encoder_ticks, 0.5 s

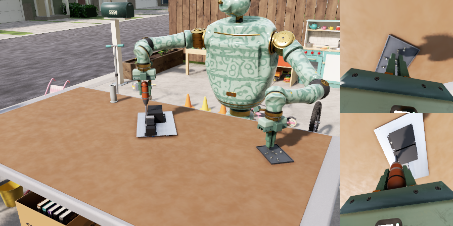R joints 91 54 -79 95 123 -115 48, 531 -312 168, 1 0 -100, -50 87 0, 35. L joints 51 45 -42 91 99 -120 124, 517 330 35, 0 -1 -100, -81 59 -1, 8. Torso joints 266. Base. Camera 1736 634 662, -77 -51 -37, -54 84 -3
3087,2663,1153,3130,3442,744,2597,35,2628,2563,1573,3084,3170,679,3458,8,266,0,0,2048

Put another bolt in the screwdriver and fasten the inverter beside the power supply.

3078,2660,1153,3126,3434,752,2591,0,2629,2562,1572,3083,3171,678,3459,9,266,0,0,2048
